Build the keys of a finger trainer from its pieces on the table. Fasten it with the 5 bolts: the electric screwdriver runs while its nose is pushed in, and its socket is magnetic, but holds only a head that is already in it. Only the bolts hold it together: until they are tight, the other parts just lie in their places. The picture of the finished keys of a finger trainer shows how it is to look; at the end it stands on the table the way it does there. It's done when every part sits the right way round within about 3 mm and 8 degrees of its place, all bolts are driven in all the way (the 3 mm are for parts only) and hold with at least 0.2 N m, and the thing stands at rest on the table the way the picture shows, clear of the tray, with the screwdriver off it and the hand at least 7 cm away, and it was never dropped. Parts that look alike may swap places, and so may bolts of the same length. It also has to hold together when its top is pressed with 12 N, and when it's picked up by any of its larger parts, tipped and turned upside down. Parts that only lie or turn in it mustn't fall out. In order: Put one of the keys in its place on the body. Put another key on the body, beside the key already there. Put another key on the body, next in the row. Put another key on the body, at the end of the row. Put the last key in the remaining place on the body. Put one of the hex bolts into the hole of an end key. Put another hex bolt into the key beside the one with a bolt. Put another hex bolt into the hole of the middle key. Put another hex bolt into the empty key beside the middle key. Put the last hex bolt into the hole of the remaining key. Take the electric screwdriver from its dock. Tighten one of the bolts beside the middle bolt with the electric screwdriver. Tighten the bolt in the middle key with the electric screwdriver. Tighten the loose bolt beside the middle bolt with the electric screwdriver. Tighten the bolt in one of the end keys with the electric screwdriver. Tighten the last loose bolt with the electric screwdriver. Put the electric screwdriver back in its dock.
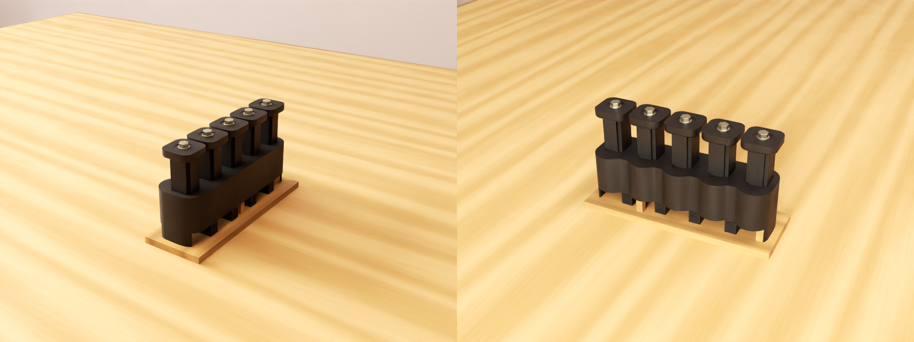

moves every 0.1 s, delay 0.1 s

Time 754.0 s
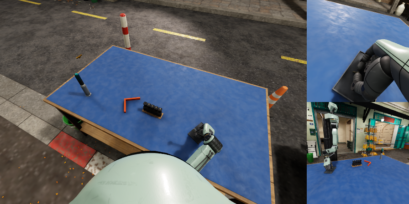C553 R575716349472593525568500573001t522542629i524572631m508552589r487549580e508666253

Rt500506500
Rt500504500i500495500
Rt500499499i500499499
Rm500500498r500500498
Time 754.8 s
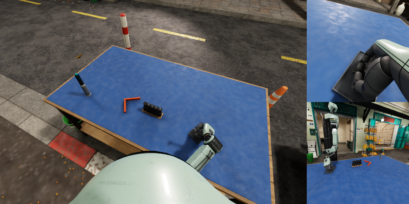C553 R575716349472593525568500573000t522545629i525568631m508552587r487549578e508666253

hold
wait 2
R500500500
R500499500t500501499
R500498500m500500501
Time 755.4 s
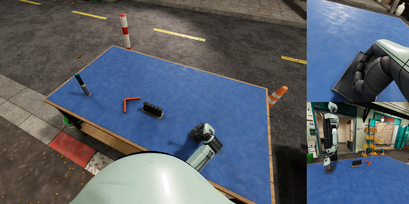C553 R575716349472593525568500573000t522546629i524568631m508552586r487549577e508666253

R500496501
R499495500
R499494500
R500493500
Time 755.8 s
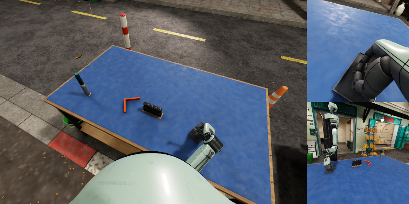C553 R575715349472593525568500573000t522546629i524568631m508552587r487549577e508666253

hold
hold
R500500499t501500500
hold
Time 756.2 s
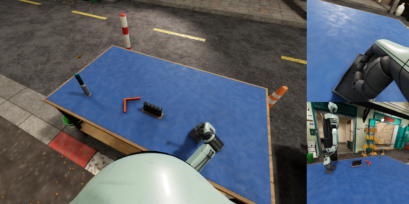C553 R575713349473593525568500573000t522546629i524568631m508552587r487549577e508666253

Rr500500501
hold
hold
hold
hold
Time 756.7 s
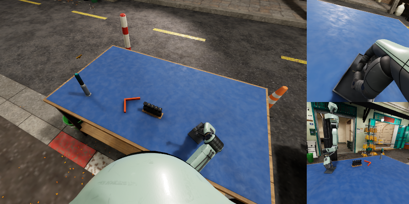C553 R575713349472593525568500573000t523545629i524568631m508552587r487549578e508666253

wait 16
R500493501
R499484501
R495474504499499498500
R488467508498497495500
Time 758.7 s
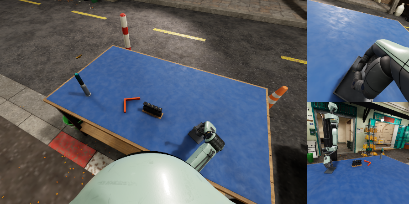C553 R575708349473593525568500573000t523545629i524568631m508552587r487549578e508666253

R478465513496496491500
R468469518494495488500
R463474521493494486500
R462479521493494486500
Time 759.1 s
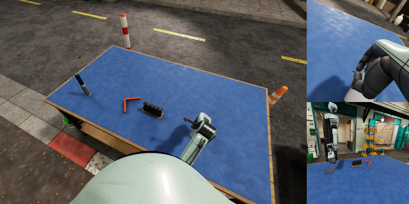C553 R564694355487598517563495578000t523545629i524568631m508552587r487549578e506666254

R462484521493494486500
R462487520493493486500
R462489520493493486500
R461491520493493485500
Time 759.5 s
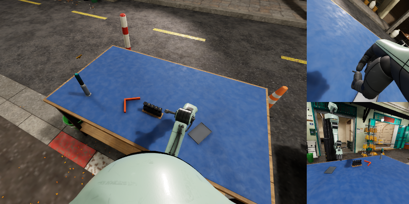C553 R548687364508599506553490584000t523545629i524568631m508552587r487549578e503666257

R461493520493494486500
R461494521494494486500
R462496521493493486500
R461497520493493486500
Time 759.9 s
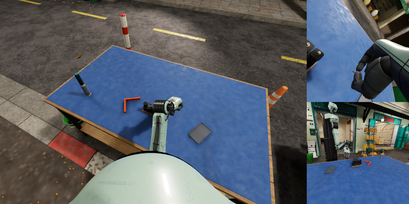C553 R531684372531595498543488590000t523545629i524567631m508552587r487549578e500665264

R461498520493494486500
R461499520493494486500t499501499
R461500520494493486500
R461502519494493486500
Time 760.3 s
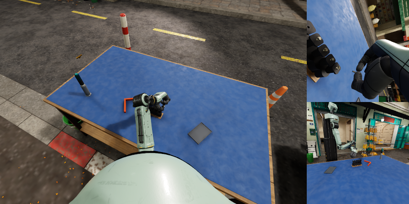C553 R515683381552585492531490594000t522545629i524568631m508552587r487549578e493662274

R461503519493494486500t500501500
R461503519493494486500
R462505518494493486500
R464507517494494486500
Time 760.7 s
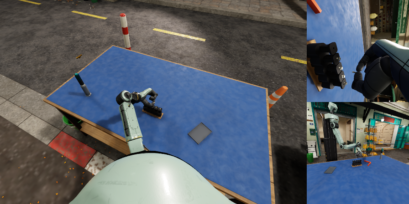C553 R496684390573568490519494598000t522545629i524568631m508552587r487549578e481656285

R469509515494495488500
R474510513495495491500
R482511509497496494500
R490511504499498497500
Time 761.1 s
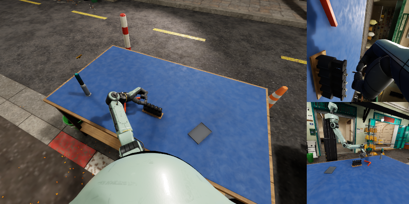C553 R486687395583555490512499599000t522545629i524568631m508552587r487549578e475652292

R496508501499499499500
hold
hold
hold
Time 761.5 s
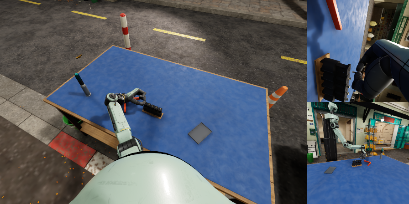C553 R484689396584553490511500599000t522545629i524568631m508552587r487549578e472650294

hold
hold
R500500500
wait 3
R500500500500500499500
hold
hold
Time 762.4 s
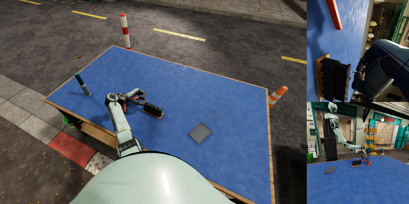C553 R484689396584553491511500599000t522545629i524568631m508552587r487549578e472650294

hold
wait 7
Rt501501499
hold
hold
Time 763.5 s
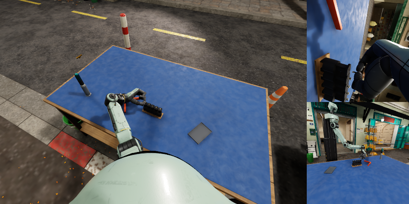C553 R484689396585553491511500599000t522545629i524568631m508552587r487549578e472650294

Rt500501500
hold
hold
hold
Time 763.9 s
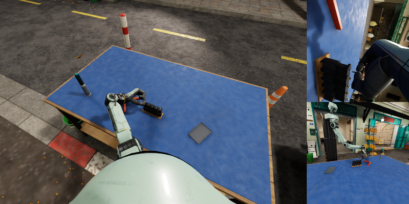C553 R484689396585553491511500599000t522545629i524568631m508552587r487549578e472650294

hold
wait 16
R499502500
R498503501
R498503501
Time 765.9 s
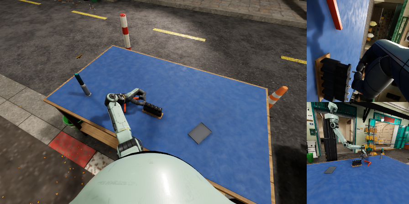C553 R484690396584553491511500599000t522545629i524568631m508552587r487549578e472650294

R499503501
hold
R500501500
R501501500
